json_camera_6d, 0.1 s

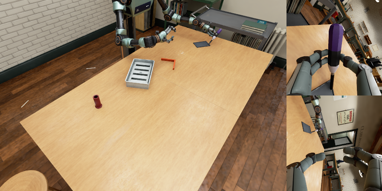R 245 -490 1299, 87 -38 30, 2 -59 -81, 40, tips 0 -29 129, 12 28 131, -12 28 131. L 734 -618 1678, 76 64 -14, -15 -4 -99, 24, tips 0 20 145, 12 -21 146, -12 -21 146. Base. Camera 877, -1 -69 -72
{"right": {"position": [0.245, -0.490, 1.299], "rotation": [-0.488, -0.713, 0.505, 0.023, -0.588, -0.808], "gripper": 0.040, "thumb": [0.000, -0.029, 0.129], "index": [0.012, 0.028, 0.131], "middle": [-0.012, 0.028, 0.131]}, "left": {"position": [0.734, -0.618, 1.678], "rotation": [0.635, -0.769, -0.069, -0.154, -0.039, -0.987], "gripper": 0.024, "thumb": [0.000, 0.020, 0.145], "index": [0.012, -0.021, 0.146], "middle": [-0.012, -0.021, 0.146]}, "base": [0.000, 0.000, 0.000]}

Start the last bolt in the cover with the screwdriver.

{"right": {"position": [0.245, -0.490, 1.299], "rotation": [-0.488, -0.713, 0.504, 0.022, -0.587, -0.809], "gripper": 0.041, "thumb": [0.000, -0.029, 0.129], "index": [0.012, 0.028, 0.130], "middle": [-0.012, 0.028, 0.131]}, "left": {"position": [0.726, -0.616, 1.676], "rotation": [0.634, -0.770, -0.069, -0.155, -0.039, -0.987], "gripper": 0.009, "thumb": [0.000, -0.002, 0.137], "index": [0.012, -0.001, 0.138], "middle": [-0.012, -0.003, 0.139]}, "base": [0.000, 0.000, 0.000]}
